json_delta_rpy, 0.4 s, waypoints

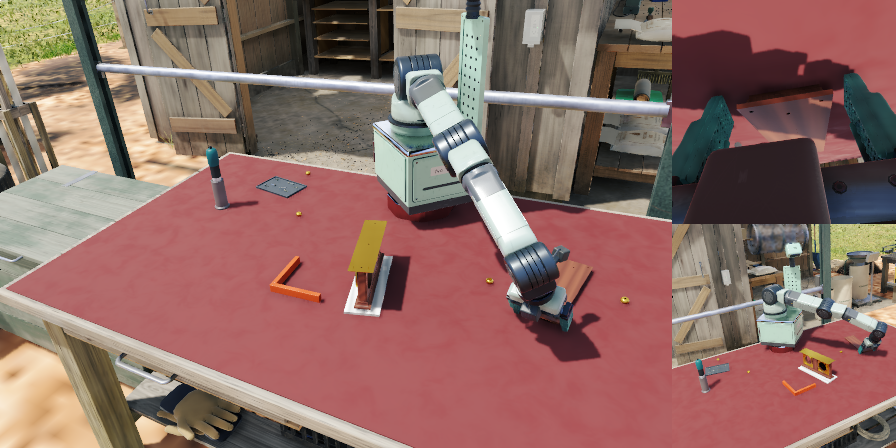R -11 567 20, -44 -30 -85, 57 -82 0, 90. Camera 602 1270 760, -22 -84 -50, -95 29 -7

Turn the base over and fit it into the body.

{"arm": {"position": {"x": -57.3, "y": -36.1, "z": 1.6}, "rotation": {"roll": 10.5, "pitch": -15.4, "yaw": -1.7}}}
